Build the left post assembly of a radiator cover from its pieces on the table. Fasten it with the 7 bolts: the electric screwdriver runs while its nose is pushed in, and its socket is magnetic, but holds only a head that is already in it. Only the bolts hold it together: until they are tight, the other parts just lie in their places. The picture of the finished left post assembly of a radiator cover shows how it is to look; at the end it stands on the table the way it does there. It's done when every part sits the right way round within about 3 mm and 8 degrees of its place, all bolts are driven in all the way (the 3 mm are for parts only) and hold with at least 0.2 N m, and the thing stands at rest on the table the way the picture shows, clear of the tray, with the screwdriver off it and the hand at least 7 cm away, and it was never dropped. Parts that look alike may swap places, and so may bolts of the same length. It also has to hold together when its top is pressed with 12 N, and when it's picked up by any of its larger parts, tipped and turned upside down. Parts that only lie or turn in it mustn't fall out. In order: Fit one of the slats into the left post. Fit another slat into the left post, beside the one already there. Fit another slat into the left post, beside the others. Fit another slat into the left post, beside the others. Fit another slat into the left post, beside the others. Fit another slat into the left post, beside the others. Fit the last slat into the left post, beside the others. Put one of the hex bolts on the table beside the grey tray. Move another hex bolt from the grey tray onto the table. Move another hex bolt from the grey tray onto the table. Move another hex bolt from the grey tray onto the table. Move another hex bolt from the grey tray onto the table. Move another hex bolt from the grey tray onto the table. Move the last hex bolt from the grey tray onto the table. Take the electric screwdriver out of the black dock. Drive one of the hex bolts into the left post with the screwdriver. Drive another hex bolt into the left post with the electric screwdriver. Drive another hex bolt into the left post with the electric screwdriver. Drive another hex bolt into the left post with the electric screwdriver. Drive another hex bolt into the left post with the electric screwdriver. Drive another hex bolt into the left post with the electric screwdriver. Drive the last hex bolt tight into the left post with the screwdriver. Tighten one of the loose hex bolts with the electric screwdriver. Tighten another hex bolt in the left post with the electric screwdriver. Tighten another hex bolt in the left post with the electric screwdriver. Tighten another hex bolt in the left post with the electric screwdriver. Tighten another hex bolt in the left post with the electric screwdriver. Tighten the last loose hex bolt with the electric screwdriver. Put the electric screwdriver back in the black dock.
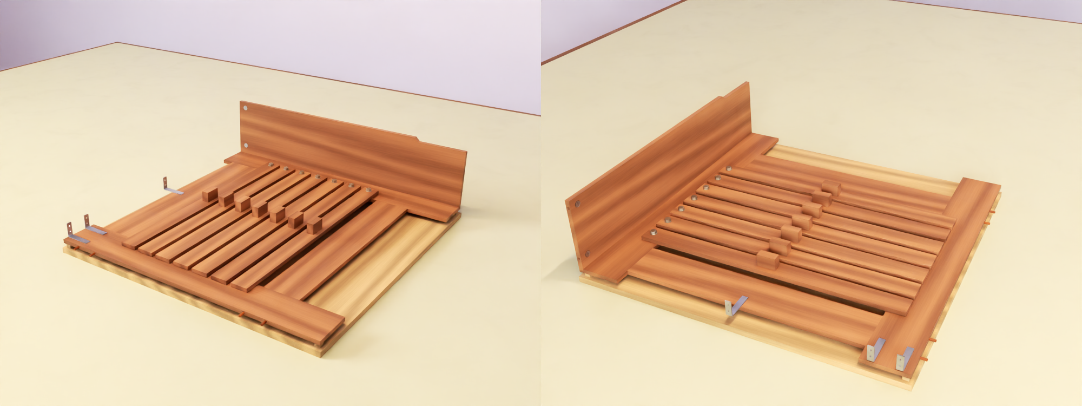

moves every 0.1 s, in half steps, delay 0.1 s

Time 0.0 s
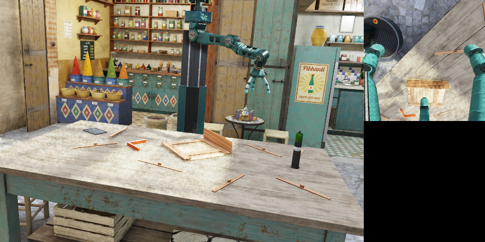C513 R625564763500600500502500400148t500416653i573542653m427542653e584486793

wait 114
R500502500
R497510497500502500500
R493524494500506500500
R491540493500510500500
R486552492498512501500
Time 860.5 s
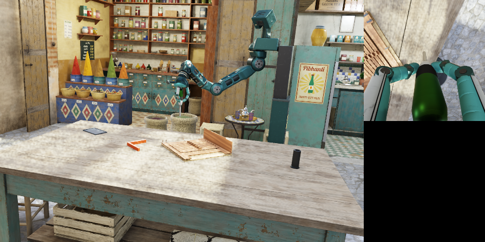C513 R504588771500600499541501591023t500481651i518511651m483510651e564568800

R521496439500488500500t501522488i463486475m536488476 B480499567
R518498451500490500500t501522488i463486475m536488476 B478499573
R515496466500494500500t501522488i463486475m536488476 B477499576
R514496477500496500500t501522488i463486475m536488476 B477498578
R512496486498496501500t501522488i463486475m536488476 B477498577
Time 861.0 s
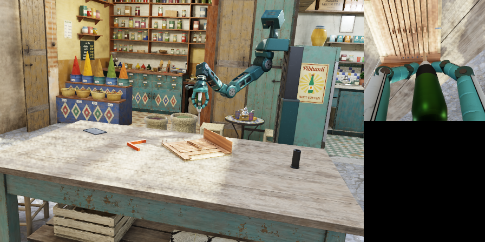C513 R536587719501600500508500600023t500481651i518511651m483510651e581567769

R505496497t501522488i463486475m536489476 B479499572
R492498514500502500500t501522488i463486475m536489476 B481499563
R478498528500506500500t501522488i463486475m536489476 B484499554
R470498534500508500500t501522488i463486475m536489476 B487499543
R465498539499510498500t501522488i463486475m536489476 B491500529
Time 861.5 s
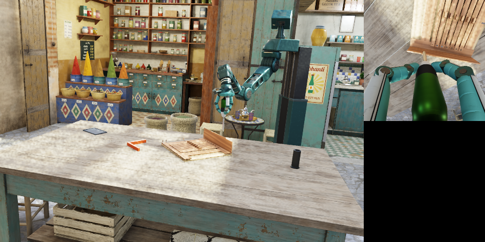C513 R568587693500600500486500599023t500481651i518511651m483510651e603567750

R458498545499512498500t501522488i463486474m536489476 B495500514
R452498548500512500500t501522488i463486474m536489476
R456498544500510500500t501522488i463486475m536489476
R471498532500508500500t501522488i463486475m536489476
R487498516t501522488i463486475m536489476
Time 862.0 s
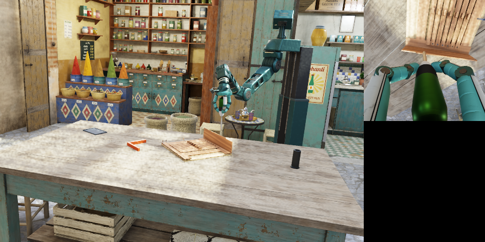C513 R562587701501600499492501600023t500481651i518511651m483510651e602568753

Rt501522488i463486475m536489476
R502496499t501522488i463486474m536489476
Rt501522488i463486474m536489476
Rt501522488i463486475m536489476
Rt501522488i463486475m536489476
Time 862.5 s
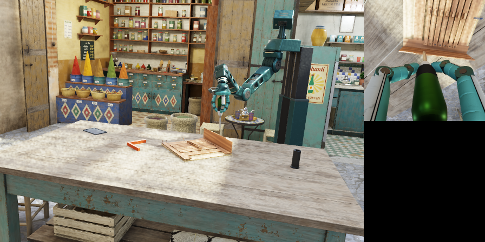C513 R562587701500600499493501600023t500481651i518511651m483510651e602568754

Rt501522488i463486475m536489476
Rt501522488i463486474m536489476
Rt501522488i463486474m536489476
Rt501522488i463486475m536489476
Rt501522488i463486475m536489476
Rt501522488i463486474m536489476 E497500
Rt501522488i463486474m536489476 E479500
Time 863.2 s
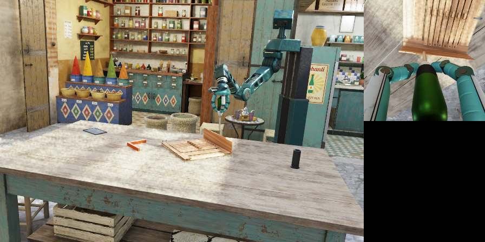C513 R562587701500600499493501600023t500481651i518511651m483510651e602568754

Rt501522488i463486474m536489476 E450500
Rt501522488i463486475m536489476 E416500
Rt501522488i463486475m536489476 E386500
Rt501522488i463486474m536489476 E366500
Rt501522488i463486474m536489476 E359500
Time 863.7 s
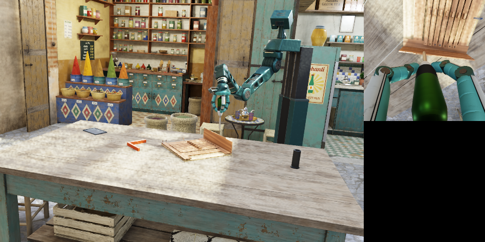C513 R562587701500600499493501600023t500481651i518511651m483510651e602568754

Rt501522488i463486475m536489477 E365500
Rt501522488i463486475m536489477 E385500
Rt501522488i463486474m536489476 E416500
Rt501522488i463486474m536489476 E452500
Rt501522488i463486475m536489477
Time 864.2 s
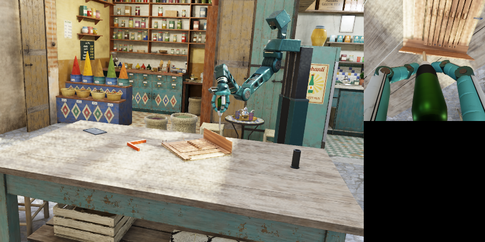C513 R562587701500600499493501600023t500481651i518511651m483510651e602568754

Rt501522488i463486475m536489477
Rt501522488i463486475m536489477
Rt501522488i463486474m536489476
Rt501522488i463486474m536489476
Rt501522488i463486475m536489477
Rt501522488i463486475m536489477
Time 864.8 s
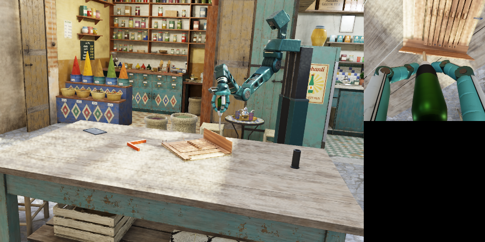C513 R562587701500600499493501600023t500481651i518511651m483510651e602568754

Rt501522488i463486475m536489477
Rt501522487i463486474m536489476
Rt501522487i463486474m536489476
Rt501522488i463486475m536489477
Rt501522488i463486475m536489477
Rt501522488i463486475m536489477
Rt501522488i463486475m536489477
Rt501522488i463486475m536489477
Rt501522488i463486475m536489477
Rt501522488i463486475m536489477
Rt501522488i463486475m536489477
Rt501522488i463486475m536489477
Rt501522488i463486475m536489477
Rt501522488i463486474m536489477
Rt501522488i463486474m536489477
Rt501522488i463486475m536489477
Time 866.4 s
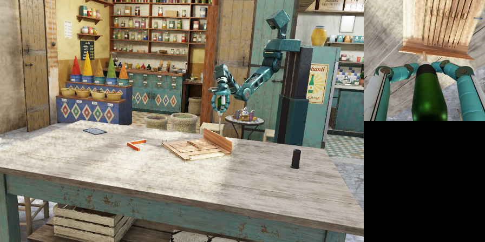C513 R562587701500600499493501600023t500482651i518511651m483510651e602568754

Rt501522488i463486475m536489477
Rt501522488i463486475m536489477
Rt502522488i463486474m536489477
R500488500t502522488i463486474m536489477
R498472500t502522488i463486475m536489477
R482474489499500504500t502522488i463486475m536489477
R456492472501502508500t502522488i463486475m536489477
R436514461500502510500t502522488i463486474m536489477
R422530456500502512500t502522488i463486474m536490477
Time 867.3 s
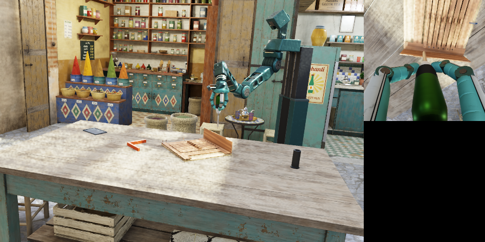C513 R556584697497600500493500600023t500482651i518511651m483510651e599560751

R416536455499502516500t502522488i463486475m536490477
R416530457501502518500t502522488i463486475m536490477
R454530474500502514500t502522488i463486474m536490477
R512536500499502504500t502522488i463486474m536490477
R555542522499502496500t502522488i463486474m536490477
